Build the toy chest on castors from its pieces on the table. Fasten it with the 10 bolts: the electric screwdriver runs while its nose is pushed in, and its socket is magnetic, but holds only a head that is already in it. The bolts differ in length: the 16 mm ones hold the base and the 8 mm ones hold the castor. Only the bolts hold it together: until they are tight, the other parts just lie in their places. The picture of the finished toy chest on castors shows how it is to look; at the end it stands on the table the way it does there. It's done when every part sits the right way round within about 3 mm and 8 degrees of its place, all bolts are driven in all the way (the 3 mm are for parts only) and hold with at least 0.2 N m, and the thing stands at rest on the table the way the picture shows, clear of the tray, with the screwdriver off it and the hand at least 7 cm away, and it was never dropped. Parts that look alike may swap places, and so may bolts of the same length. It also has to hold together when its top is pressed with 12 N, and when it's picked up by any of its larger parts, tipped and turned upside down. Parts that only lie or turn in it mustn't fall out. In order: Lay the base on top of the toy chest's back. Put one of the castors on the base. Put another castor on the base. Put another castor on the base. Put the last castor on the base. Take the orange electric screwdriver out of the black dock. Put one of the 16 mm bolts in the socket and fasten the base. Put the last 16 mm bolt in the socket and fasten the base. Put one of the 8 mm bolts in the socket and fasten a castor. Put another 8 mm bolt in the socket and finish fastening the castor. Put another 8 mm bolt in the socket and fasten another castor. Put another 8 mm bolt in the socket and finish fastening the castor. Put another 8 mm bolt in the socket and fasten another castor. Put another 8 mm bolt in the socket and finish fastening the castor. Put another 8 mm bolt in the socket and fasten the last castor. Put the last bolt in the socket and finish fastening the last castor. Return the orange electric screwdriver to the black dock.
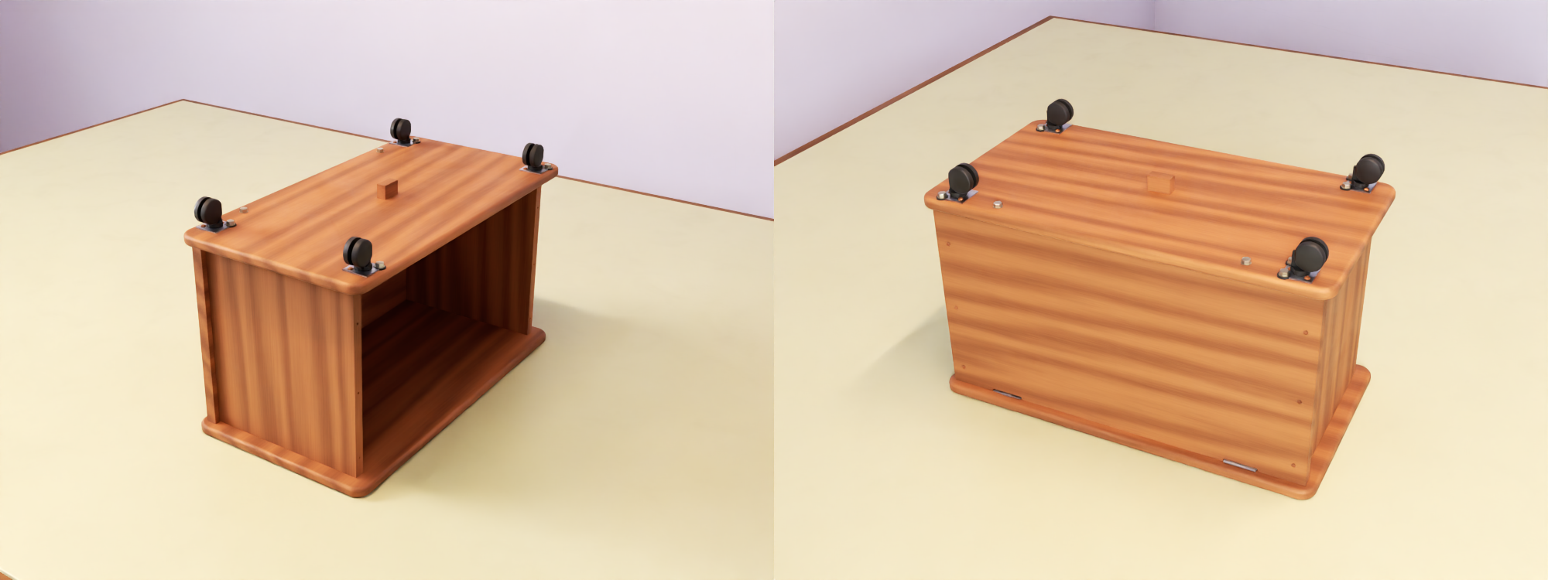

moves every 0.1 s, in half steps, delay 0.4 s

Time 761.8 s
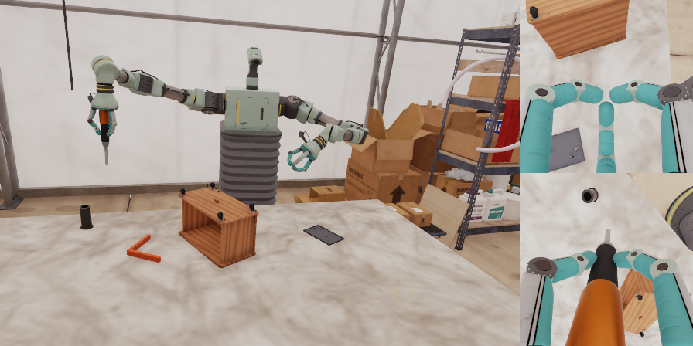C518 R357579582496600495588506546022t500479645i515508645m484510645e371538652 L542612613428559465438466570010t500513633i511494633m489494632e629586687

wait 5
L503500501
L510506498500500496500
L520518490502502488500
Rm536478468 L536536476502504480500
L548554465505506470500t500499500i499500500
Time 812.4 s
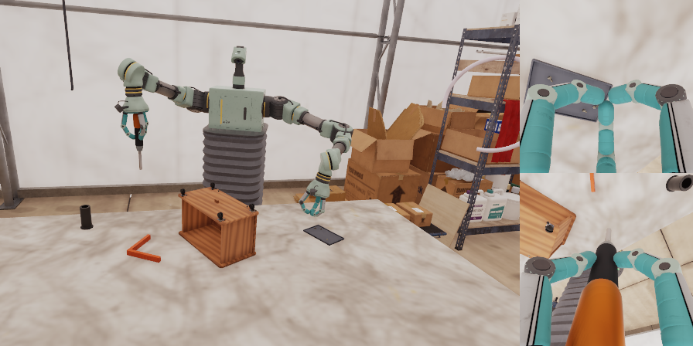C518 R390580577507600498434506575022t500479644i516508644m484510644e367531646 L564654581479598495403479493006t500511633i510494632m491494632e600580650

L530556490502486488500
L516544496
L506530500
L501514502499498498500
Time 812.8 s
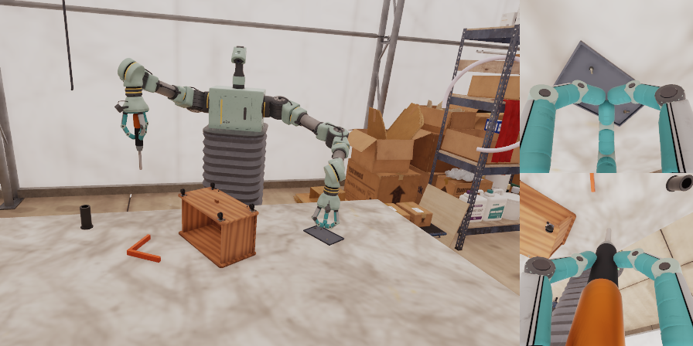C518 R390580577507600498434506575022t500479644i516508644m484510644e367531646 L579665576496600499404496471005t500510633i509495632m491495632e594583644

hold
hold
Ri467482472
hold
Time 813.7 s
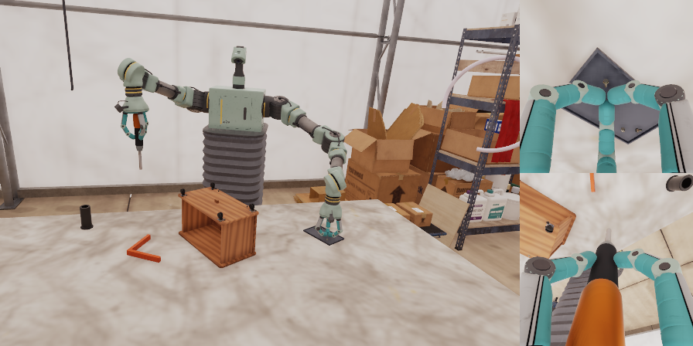C518 R390580577507600498434506575022t500479644i516509644m484510644e367531646 L582673575500600500406500466005t500510633i509495632m491495632e589588641

L501512502
L501518502498502501500
L501520502
L499516503
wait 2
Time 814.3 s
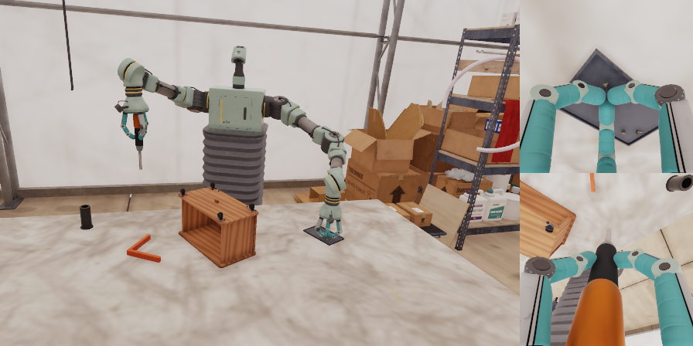C518 R390580577507600498434506575022t500479644i516509644m484510644e367531646 L582674575500600500406500467005t500510633i509495632m491495632e589588641

hold
L499498503
hold
hold
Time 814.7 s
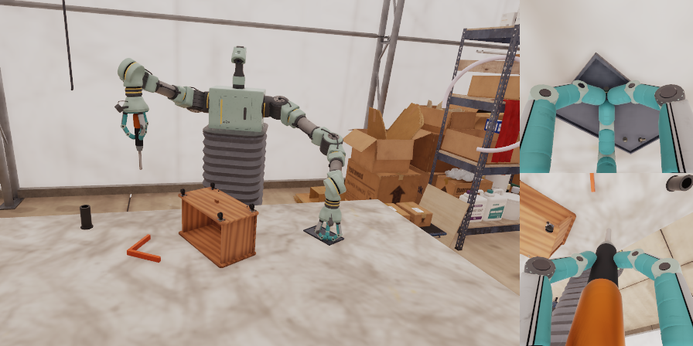C518 R390580577507600498434506575022t500479644i516509644m484510644e367531646 L582677575499600500406499467005t500510633i509495632m491495632e588590640

hold
Ri468481473
hold
L499498503
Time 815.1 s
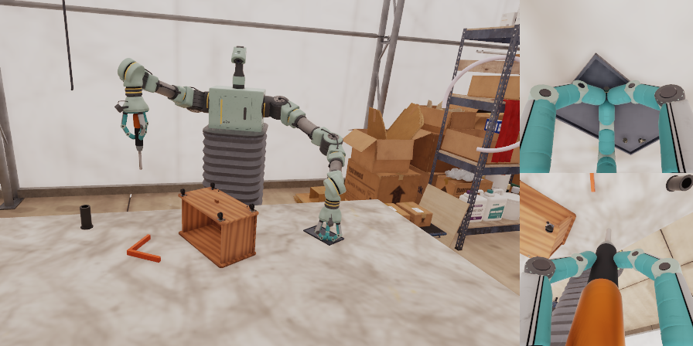C518 R390580577507600498434506575022t500479644i516509644m484510644e367531646 L582677575499600499406499467005t500510633i509495632m491495632e587590640

hold
L499500503
hold
hold
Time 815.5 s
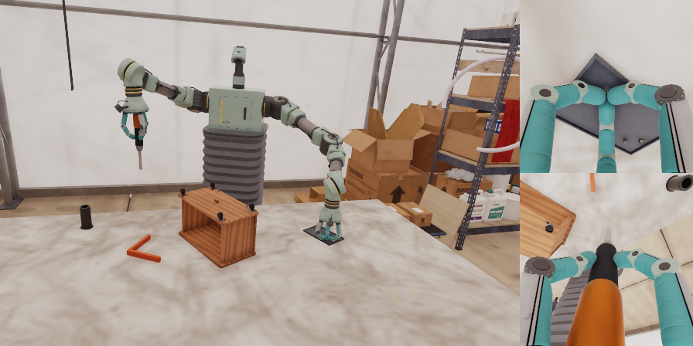C518 R390580577507600498434506575022t500479644i516508644m484510644e367531646 L582677575499600499406499467005t500510633i509495632m491495632e587590640

Lm501500500
Lt500497500i497501500m503501500
Lt500495500i496502500m504502500
hold
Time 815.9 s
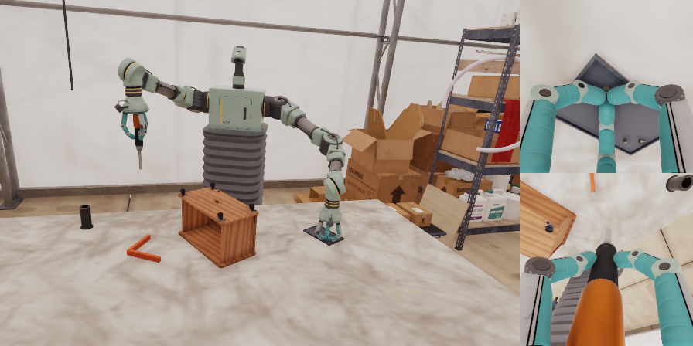C518 R390580577507600498434506575022t500479644i516508644m484510644e367531646 L582677574499600499406499467004t500510632i509495632m491495632e587590640

Lt500501500i501500500m504502500
Lt500499498i498502497m502501498
L500500504t500497497i495503496m504503496
hold
Li495503497
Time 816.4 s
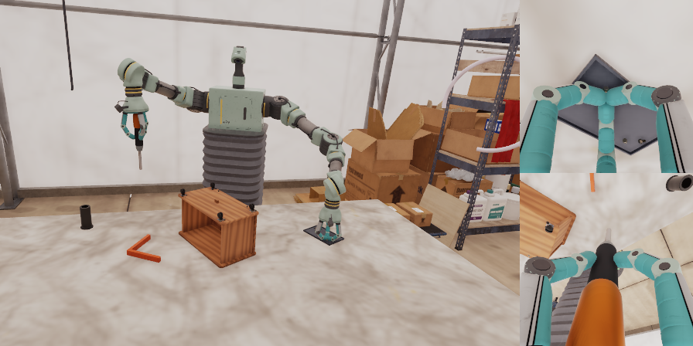C518 R390580577507600498434506575022t500479644i516508644m484510644e368531646 L582677574499600499406499467000t500507633i507495633m493496633e587590640

hold
hold
hold
hold
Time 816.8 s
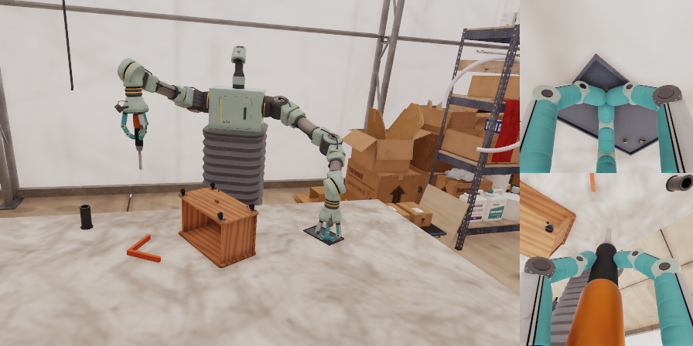C518 R390580577507600498434506575022t500479644i516508644m484510644e368531646 L582677574499600499406499467000t500508632i507496632m493496632e587590640

L500500504
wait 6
Le490490487
hold
R504494505
R515494505500504496500 L500496504
R532490508502510490500 L500490504
R557486513506520482500 L497478503500502500500
R584482519511530474500 L493462503499504503500
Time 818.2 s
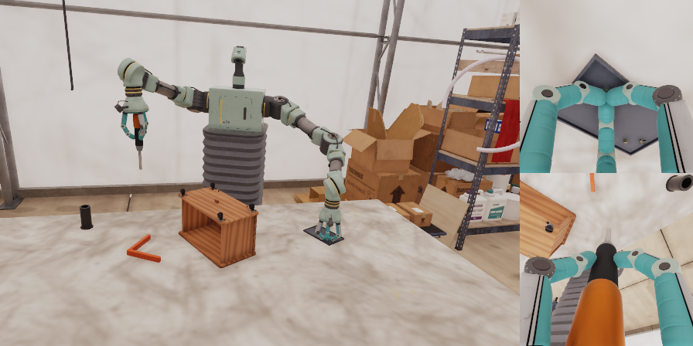C518 R390580577507600498434506575022t500479644i516508644m484510644e367531646 L582677575499600499406499467000t500508632i507496632m493496632e587589640

R608480524515538468500 L479444507498508505500
R626480527519544462500 L462430514496514510500
R635478528522546458500m532479472 L438420522494524518500
R642478528525546457500 L419414529490534524500
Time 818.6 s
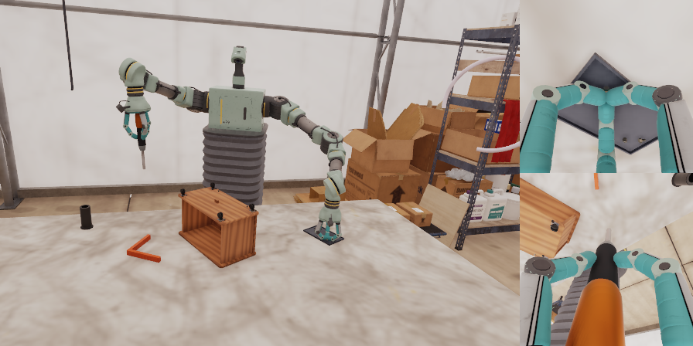C518 R394579577510599498437508577022t500479644i516508644m484510644e368531646 L581677575499600499406499467000t500508632i507496632m493496632e588588640

R642478529528546458500 L401412533488542529500
R644480529532546458500m533480472 L389412535485546532500
R642480529535544459500 L385412537482548534500
R642482528537544459500 L381412537480548534500
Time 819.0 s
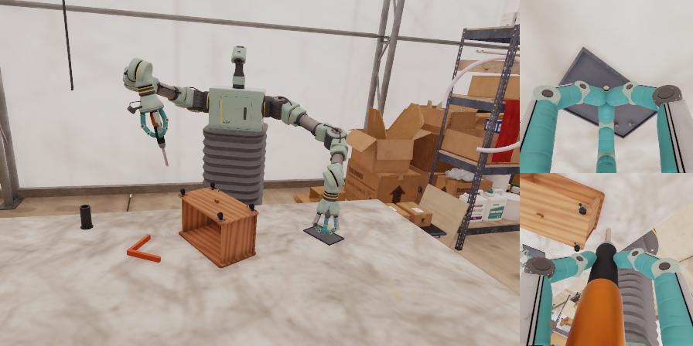C518 R411577581528596503456510589022t500479644i516508644m484510644e369534644 L577668576495600498404495473000t500508632i507496632m493496632e592583642

R637486527536540461500 L380412539477548533500
R630492526536536466500 L377414538475548534500
R616502523530528472500 L378416540473546533500
R600514521523520477500 L379418542471546534500
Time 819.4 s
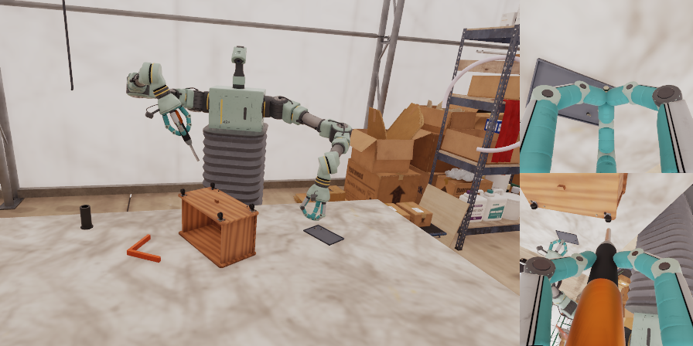C518 R434574585548587508480502598022t500479644i516508644m484510644e371540640 L561655580479598493402479496000t500508632i507496632m493496632e598578648

R578524520514512486500 L381420543468544533500
R559530517 L381418543466544532500
R538526514 L377418543463542531500
R524520510501502497500 L377416543460540530500
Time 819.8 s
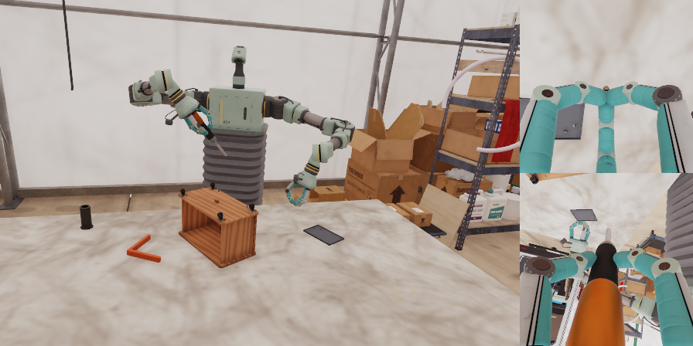C518 R455573588565575512498486599022t500479644i516508644m484510644e375548636 L543643585461591489409464523000t500508632i507496632m493496632e602577651

R512510508 L377412543458538530500
L381412541458536528500
L391420539461532527500
L404432534464528524500
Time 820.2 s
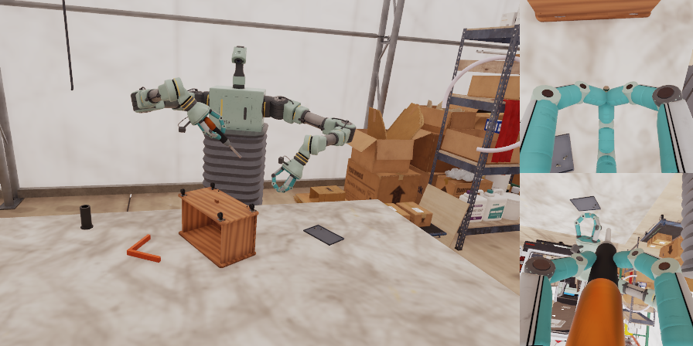C518 R466577591570570513502479598022t500479644i516508644m484510644e378554633 L525631591444581485424457549000t500508632i507496632m493496632e603577653

L426448526473520518500
L447464518479514513500
L468478511
hold
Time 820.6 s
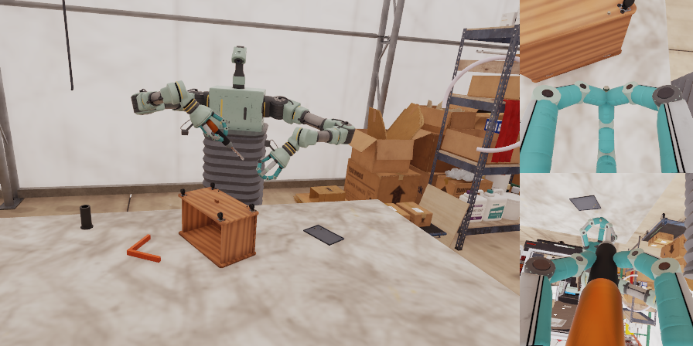C518 R467579591570570513503479598022t500479644i516508644m484510644e379556633 L506618596430569481442461571000t500508632i507496632m493496632e602578652

hold
hold
hold
hold
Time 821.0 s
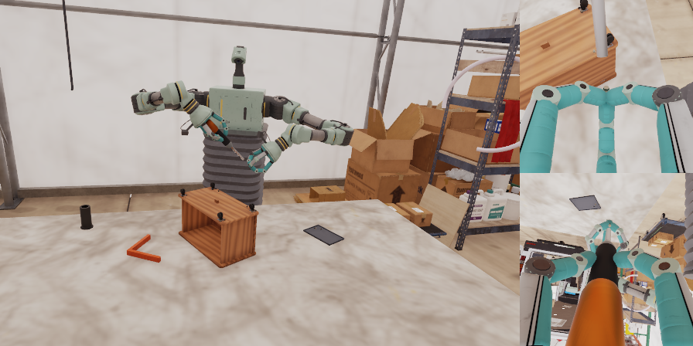C518 R467579591570570513503479598022t500479644i516508644m484510644e379556633 L496611599423560479452466581000t500508632i507496632m493497632e600580650

hold
Rm532479472
hold
Ri468482473
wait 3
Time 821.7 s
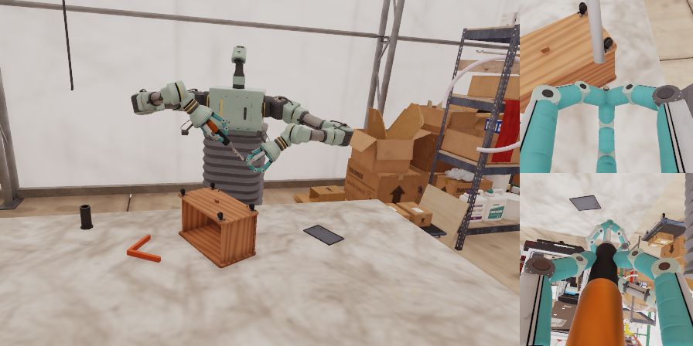C518 R467579591570570513503479598022t500479644i516508644m484509644e379556633 L496611599422559479452466581000t500508632i507496632m493497632e600580650

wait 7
R500498504m533481472
R503502507
R508508510
R514514512
R516516513
R515516511
R513512510
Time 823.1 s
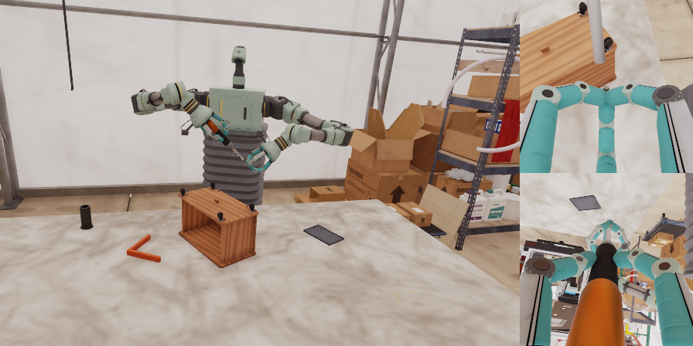C518 R468579591570570513503479598022t500479644i516508644m485510644e379556633 L496611599422559479452466581000t500508632i507496632m493497632e600580650

R509508507
R507506506
R504504505
R504502505
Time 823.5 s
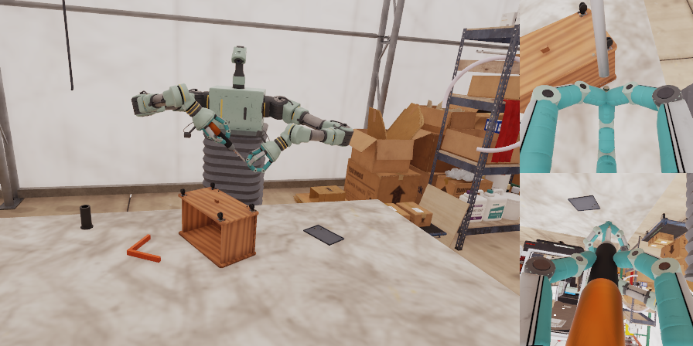C518 R470582593570570513503479598022t500479644i516508644m485510644e379558633 L496611599422559479452466581000t500508632i507496632m493497632e600580650

R504502505
R504500505
R504502505
R504502505
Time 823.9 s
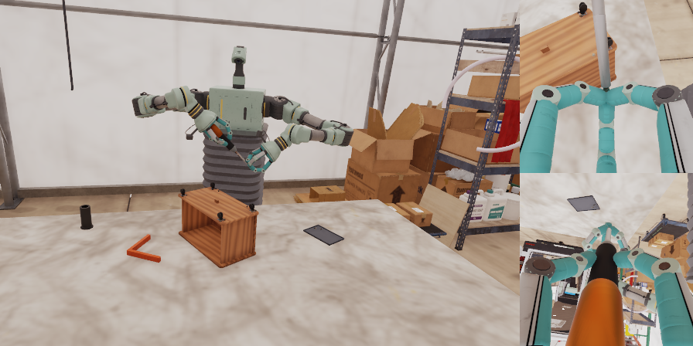C518 R472583593570570513503479598022t500479644i516508644m485510644e380559632 L496611599422559479452466581000t500508632i507496632m493497632e600580650

R505504507
R505504507 L497494503
R505504507500498500500 L497496503
R507504506 Li497504497
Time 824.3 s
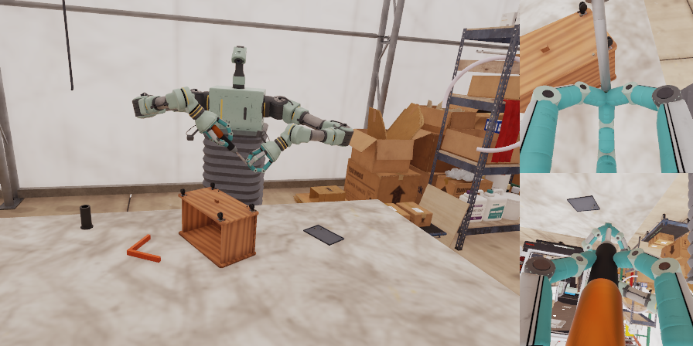C518 R472584593570570513503479598022t500479644i516508644m485510644e380560632 L496611599422559479452466581000t500507632i506496632m493496632e600580650

R507504506
R507504506
R507504506500500500500
R507504506
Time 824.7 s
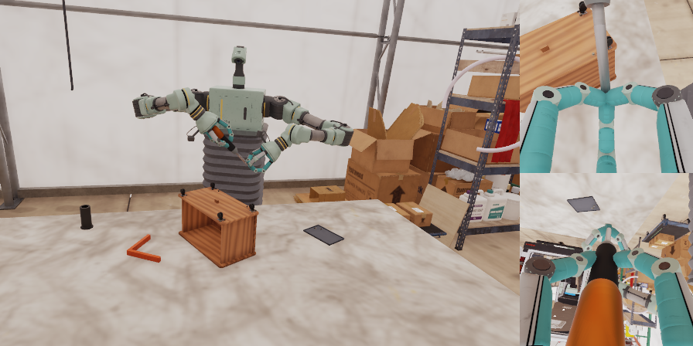C518 R473585593570570513503479598022t500479644i516508644m485510644e380560632 L496611599422560479452466581000t500507632i506495632m493496632e600580650

hold
R505502507 Li498505497
Li497504498
hold
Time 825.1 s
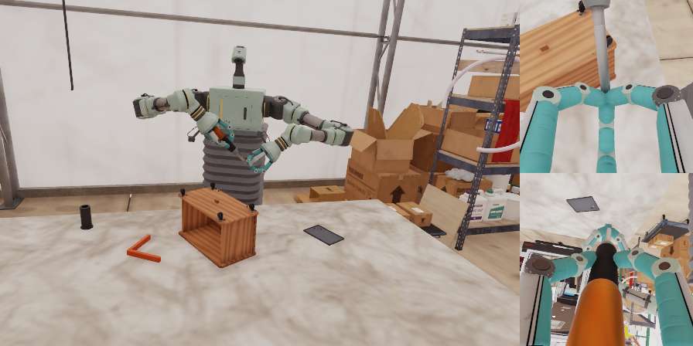C518 R473585593570570513502479598022t500479644i516508644m485510644e381560632 L496611599422560479452466581000t500507632i506495632m493496632e600580651

hold
hold
hold
L496494502i498504497
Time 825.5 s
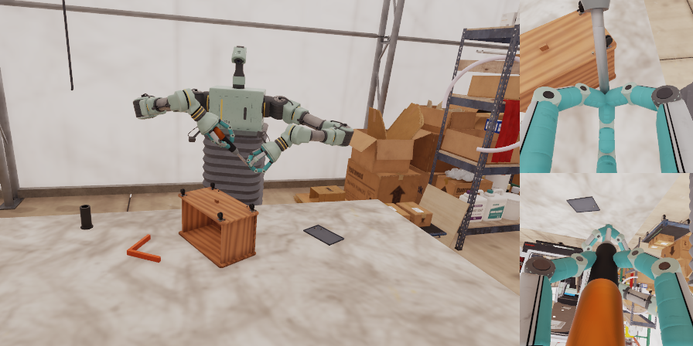C518 R474586593570570513503479598022t500479644i516508644m485510644e381560632 L496611599422560479452466581000t500507632i505495632m494497631e600580651

L499498503
L504502505
L507506506
L509506505t500499499i499503498m502501499
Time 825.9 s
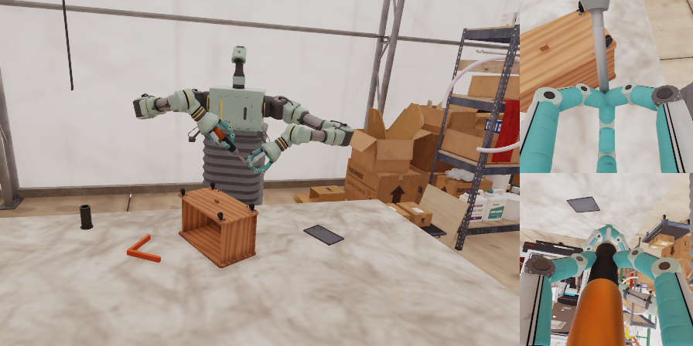C518 R474586593570570513503479598022t500479644i516508644m485510644e381560632 L496611599422560479452466581000t500507632i504495632m493497631e600580651

L509508505t500501500i502501500m500499500
L513514505t500505501i506499501m496497502
L521520509t500506501i507498501m495496502
L524524510m496497501
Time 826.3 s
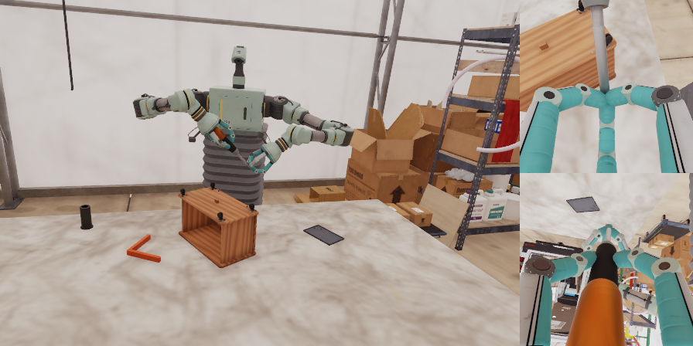C518 R474586594570570513503479598022t500479644i516508644m485510644e381561632 L497612599422559479452466581000t500507632i504495632m494497631e601581651

L525524509
L518518508
hold
hold
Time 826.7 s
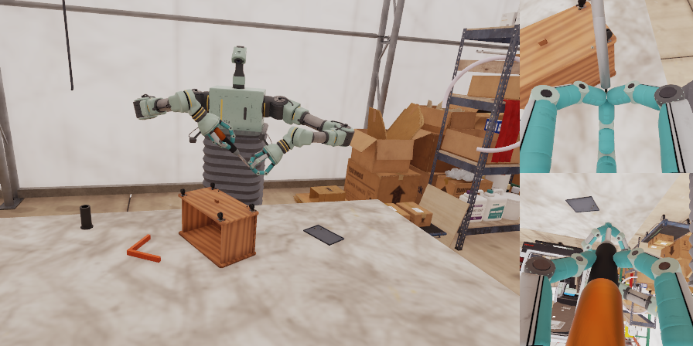C518 R474586594570570513502479598022t500479644i516508644m485510644e381561631 L499614600422559479452466581005t500511633i509495632m491495632e602581653

Rm532480472
hold
hold
Le495514498
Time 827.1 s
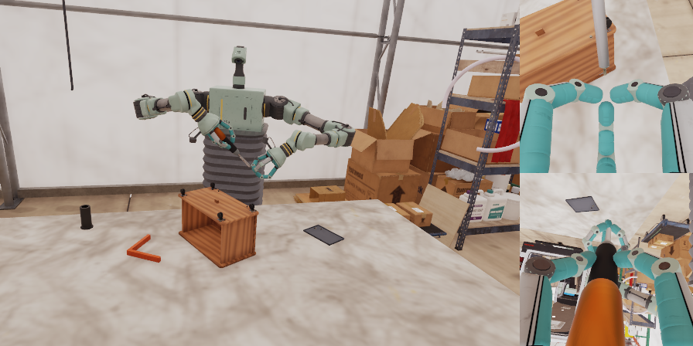C518 R475586594570570513502479598022t500479644i516508644m485510644e381561631 L502618601422559479452466581010t500513633i511493633m489494633e604582656

hold
hold
hold
hold
hold
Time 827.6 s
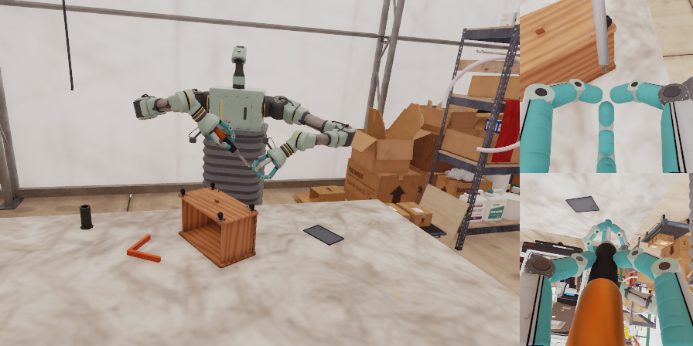C518 R474586594570570513502479598022t500479644i516508644m485510644e381561631 L503618601422559479452466581010t500513633i511493633m489494633e604582656

hold
hold
hold
hold
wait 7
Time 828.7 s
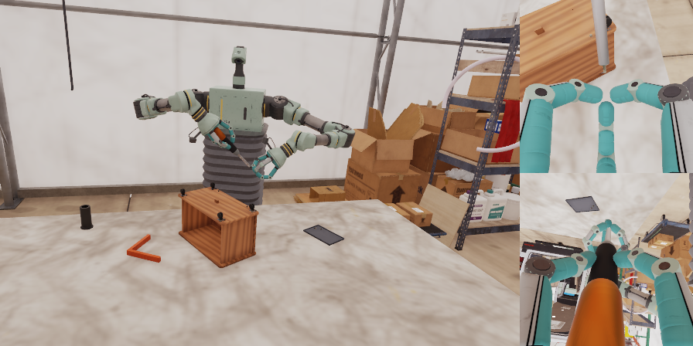C518 R474586594570570513502479598022t500479644i516508644m485510644e381561631 L503618601422559479452466581010t500513633i511493633m489494633e604583657

hold
hold
hold
hold
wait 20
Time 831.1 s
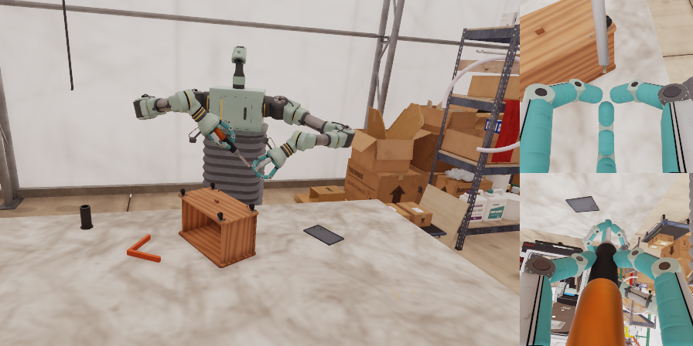C518 R474586594570570513502479598022t500479644i516508644m485510644e381561631 L503618601422559479452466581010t500513633i511493633m489494633e604583657

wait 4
R494494502 L502500504
R487490501499500503500 L507504506502500499500
R473486492497500508500 L518514506508494499500
R455482480494498516500 L533524506520486496500
R435482464490498528500 L547532504534474494500t500499500i499500500
R417484448486496540500 L562540502549462493500
R405486433485496552500 L570544501561452490500
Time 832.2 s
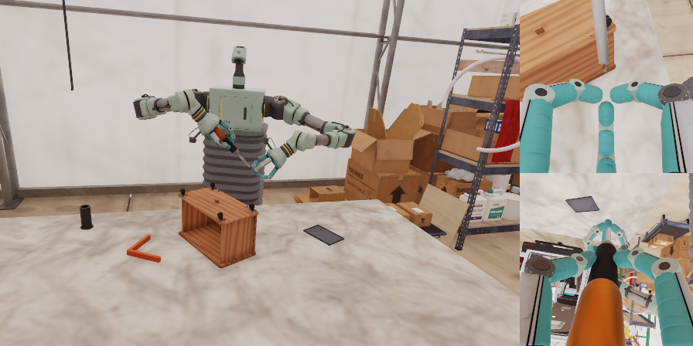C518 R474586594570570513502479598022t500479644i516508644m485510644e381561631 L503618601422559479452466581010t500513633i511493633m489494633e604583657

R396488427482496560500 L576550501568444487500
R391492422481496564500 L579552497570438486500i500501500
R389494421480494567500 L583552496569432484500
R393500425481494564500 L584550493567428483500
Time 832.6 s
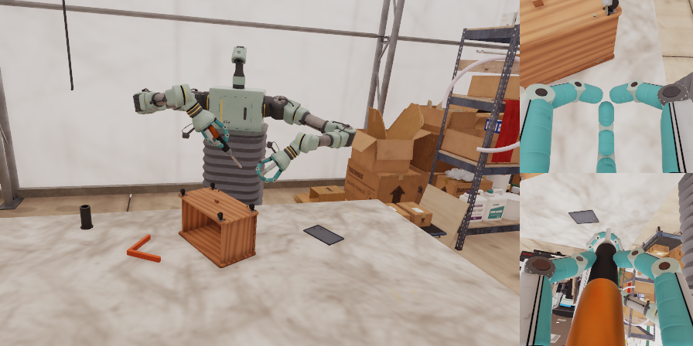C518 R466585589561578511503483599022t500479644i516508644m485510644e381554632 L509623601426564480444457571010t500513633i511493633m489494633e606582660

R403508434483494559500 L584550493566426481500
R419516447485496547500 L582550494563424480500t500499500i499500500m501501500
R440526460489496535500 L580548495559422480500
R460528476492498523500 L580548495555420477500
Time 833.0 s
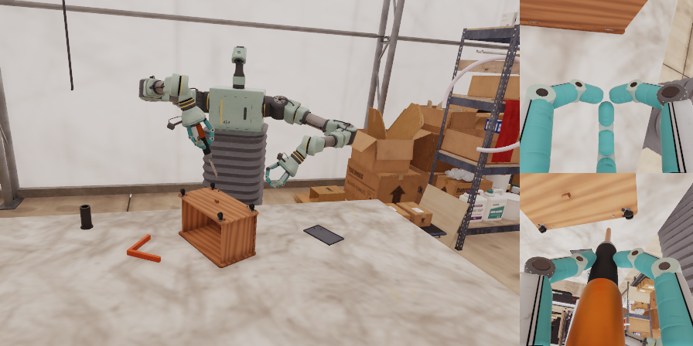C518 R450585577534594504504494600022t500479644i516508644m485510644e388540631 L521631601435575484425442532009t500512633i511494633m489494633e607581662

R478526488 L581550497551418477500
R488518496499500507500 L582550498548416475500
R496510502 L582550498546414474500
L582552500543412473500
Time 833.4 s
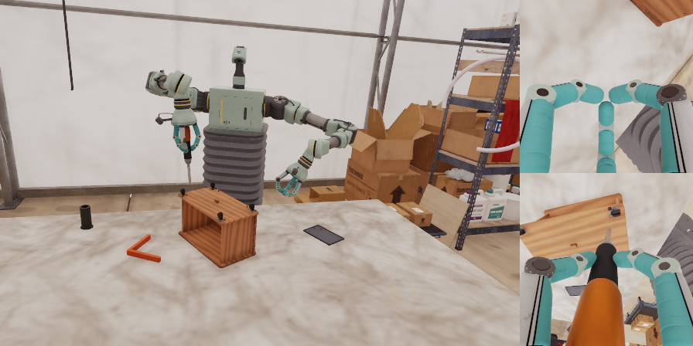C518 R437587567508600497502503600022t500479644i516508644m485510644e396534630 L534639600448585488417447481008t500512633i510494633m490494633e608580662

L582552500538410471500
L582552498533410471500t500499500i499501500m501500500
Rm532479472 L579552497531412470500
L575554497525418472500
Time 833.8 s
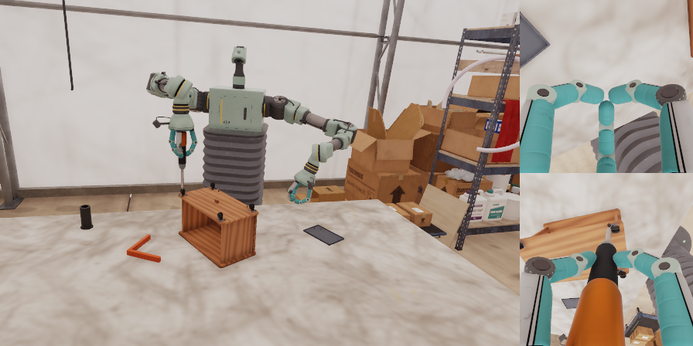C518 R434591565503600496501504600022t500479644i516508644m485510644e397535629 L547648599463593493431467436007t500511633i510494633m490494632e607580661

L566558496520428474500
L551562498513444479500
L534562499509462485500
L518554501504476490500
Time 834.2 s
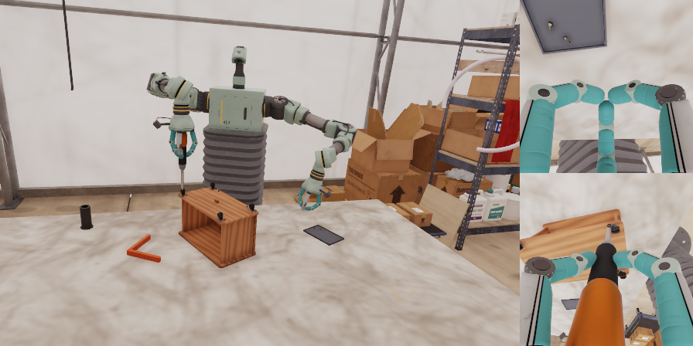C518 R434592565502600496501504600022t500479644i516508644m485510644e398536629 L560656598478598498465490407006t500511633i509495633m491494632e606581660

L507542501
L502528504
hold
hold
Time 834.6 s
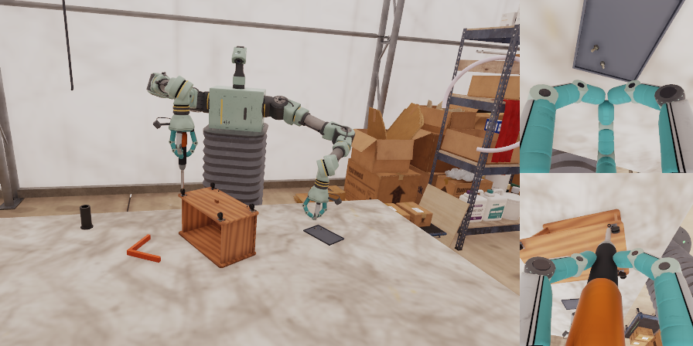C518 R434592565502600496501504600022t500479644i516508644m485510644e397536629 L569666598489599502497502400005t500510633i509495633m491494632e604585658

hold
hold
hold
hold
